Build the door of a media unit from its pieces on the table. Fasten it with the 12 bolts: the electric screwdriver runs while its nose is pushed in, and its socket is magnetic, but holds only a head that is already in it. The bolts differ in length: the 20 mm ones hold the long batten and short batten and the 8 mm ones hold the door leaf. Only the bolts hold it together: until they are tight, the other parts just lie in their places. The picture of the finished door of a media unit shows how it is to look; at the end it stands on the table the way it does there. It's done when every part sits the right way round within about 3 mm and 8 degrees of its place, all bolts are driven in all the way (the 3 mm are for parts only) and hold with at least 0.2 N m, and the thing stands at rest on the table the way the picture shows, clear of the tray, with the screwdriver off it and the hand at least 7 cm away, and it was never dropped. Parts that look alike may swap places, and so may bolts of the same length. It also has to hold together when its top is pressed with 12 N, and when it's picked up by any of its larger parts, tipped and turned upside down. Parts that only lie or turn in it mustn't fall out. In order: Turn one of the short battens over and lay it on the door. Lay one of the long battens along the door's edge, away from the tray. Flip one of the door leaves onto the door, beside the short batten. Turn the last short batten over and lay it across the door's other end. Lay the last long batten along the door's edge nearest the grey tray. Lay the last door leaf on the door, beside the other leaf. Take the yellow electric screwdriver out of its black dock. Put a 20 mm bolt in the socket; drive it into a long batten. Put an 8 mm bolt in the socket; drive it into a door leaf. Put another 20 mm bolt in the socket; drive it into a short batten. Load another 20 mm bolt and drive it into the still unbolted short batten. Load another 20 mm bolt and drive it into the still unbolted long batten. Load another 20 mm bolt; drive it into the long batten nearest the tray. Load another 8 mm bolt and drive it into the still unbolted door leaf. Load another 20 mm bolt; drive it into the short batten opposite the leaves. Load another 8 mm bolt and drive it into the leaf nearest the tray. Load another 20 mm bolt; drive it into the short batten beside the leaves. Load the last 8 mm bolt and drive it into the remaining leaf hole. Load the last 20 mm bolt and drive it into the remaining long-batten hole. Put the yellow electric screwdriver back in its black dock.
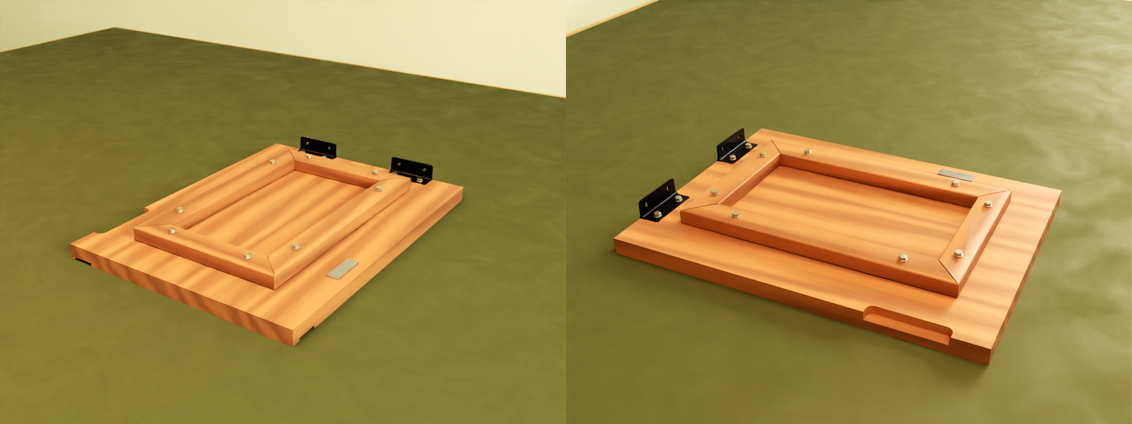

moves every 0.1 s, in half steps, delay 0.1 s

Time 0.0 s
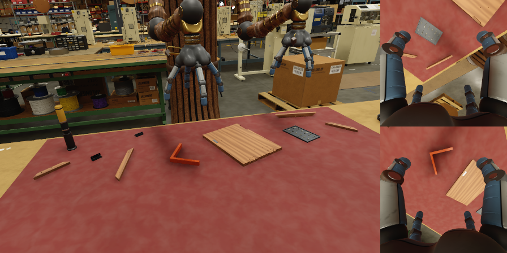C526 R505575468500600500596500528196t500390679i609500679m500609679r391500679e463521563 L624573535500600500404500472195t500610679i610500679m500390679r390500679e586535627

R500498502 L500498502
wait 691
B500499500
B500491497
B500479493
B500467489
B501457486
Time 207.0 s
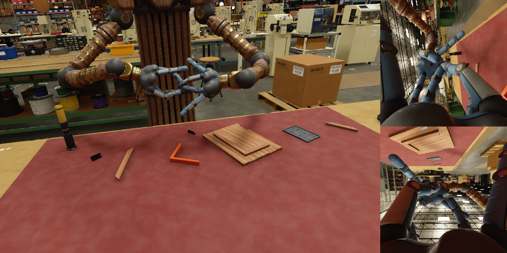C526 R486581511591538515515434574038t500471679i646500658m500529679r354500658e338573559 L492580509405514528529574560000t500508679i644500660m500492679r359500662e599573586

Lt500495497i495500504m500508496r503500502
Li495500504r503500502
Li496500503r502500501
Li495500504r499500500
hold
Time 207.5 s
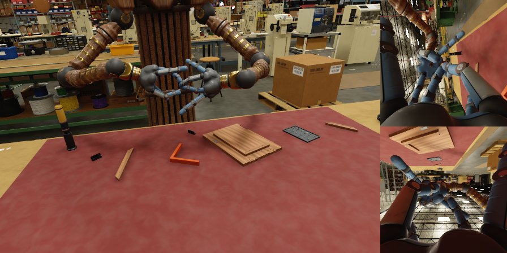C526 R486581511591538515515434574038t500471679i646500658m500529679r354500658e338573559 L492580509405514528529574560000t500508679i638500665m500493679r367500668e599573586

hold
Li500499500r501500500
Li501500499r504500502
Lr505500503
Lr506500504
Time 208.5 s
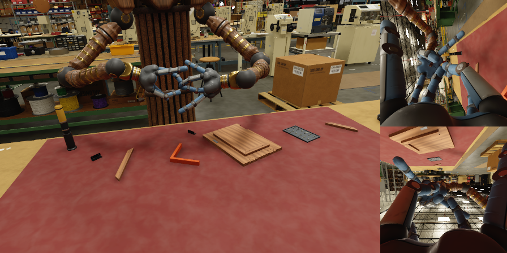C526 R486581511591538515515434574038t500471679i646500658m500529679r354500658e338573559 L492580509405514528529574560000t500508679i634500667m500493679r374500672e599573586

Lt500498498i503500498m500505496r496500498
Lt500504499i505500496m500497498r488500492
Lt500508500i505500496m500491500r484500489
Lt500509500i505500496m500490500r486500489
Lt500506501i505500496m500492501r490500492
Li505500496
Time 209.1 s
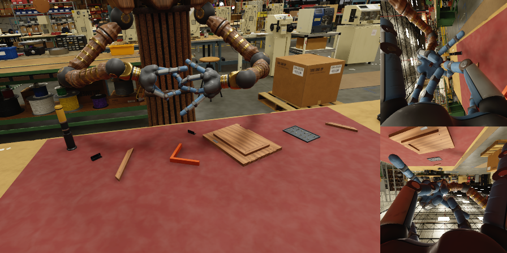C526 R486581511591538515515434574038t500471679i646500658m500529679r354500658e338573559 L492580509405514528529574560009t500515678i638500665m500487678r359500662e599573586

Li505500496
Li505500495
Li504500496
Li504500496
Li503500497
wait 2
Li503500497
Li503500497
Li503500497
Li503500497
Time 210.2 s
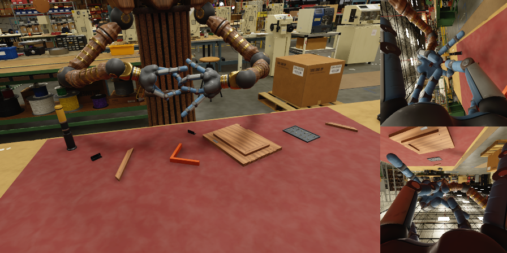C526 R486581511591538515515434574038t500471679i646500658m500529679r354500658e338573559 L492580509405514528529574560016t500518679i639500664m500483679r354500657e599573586

Li503500497
hold
Li505500496
Li506500495
hold
Li505500496
Li505500496
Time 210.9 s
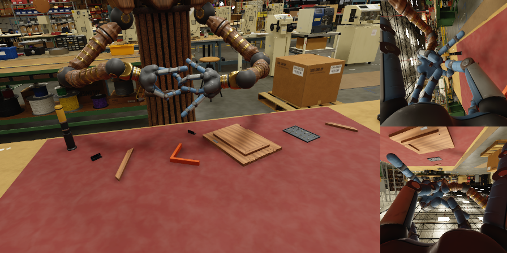C526 R486581511591538515515434574038t500471679i646500658m500529679r354500658e338573559 L492580509405514528529574560016t500518679i640500663m500483679r354500657e599573586

Li505500496
Li503500497
hold
hold
hold
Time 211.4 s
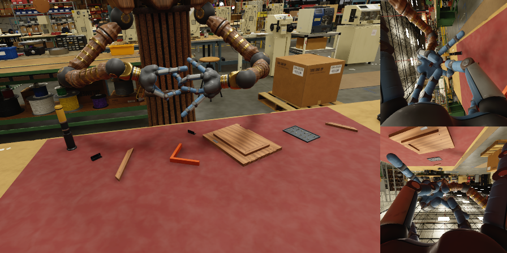C526 R486581511591538515515434574038t500471679i646500658m500529679r354500658e338573559 L492580509405514528529574560016t500518679i645500658m500483679r354500657e599573586

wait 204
R496498502 L504498502
R492496501 L510498499
R482490500 L520496496
R466484498 L533492492
R449476496 L551490488e512482497
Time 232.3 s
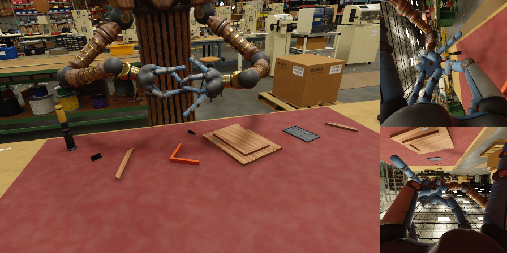C526 R482579510591538515515434574038t500471679i646500658m500529679r354500658e336573561 L496580508405514528529574561016t500518679i646500658m500483679r354500657e600572586

R435468494500500502500e468478516 L567490486500500498500
R424466487499500508500 L569496488499498492500
R419474482496498519500e457438493 L558510495498498482500
R421482481496498531500e461424479 L537526506496496468500
R425492483493500545500e471418463 L512542517494492454500
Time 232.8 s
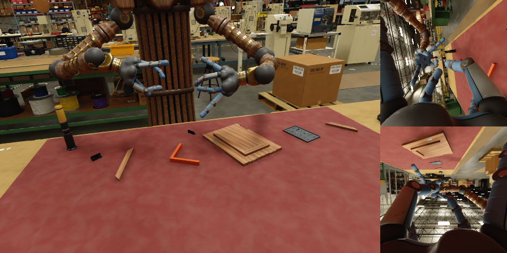C526 R464573506587547514522438575038t500471679i646500658m500529679r354500658e327565564 L511581505406524526535572560016t500518679i646500658m500483679r354500657e605567587

R432498488491498558500e484408448 L491556527493490444500e543440509
R438500489490498564500e502412435 L478566535493488438500
R440502487490500566500e511406428 L470570538492488436500
R440506487488500568500 L465574541490486435500
R440506487488498570500 L463572541488484433500
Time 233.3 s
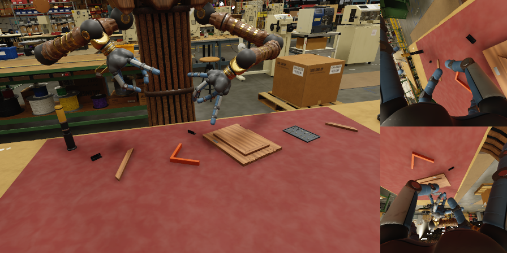C526 R442575502545589507551468580038t500471679i646500658m499529679r354500658e323536548 L507603514435575513564545563016t500518679i646500658m500483679r354500657e617546587

R446506488489498562500 L463572543488482437500
R457506491490500552500 L465572545487482439500
R467504494493500541500e535428457 L467574542485482443500e438450401
R475502497496500531500 L468576538485484445500
R486500500496500517500 L475570529489486455500
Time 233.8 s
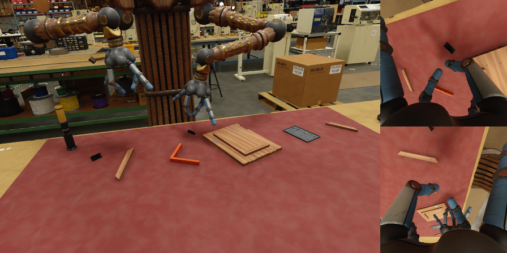C526 R430577499505600501558496581038t500471679i646500658m499529679r354500658e329515538 L500622523479598497570517570016t500518679i646500658m500483679r354500657e610531569

L482560520490490469500
L490544513494494481500
R502498504 L497528508
L502514504
hold
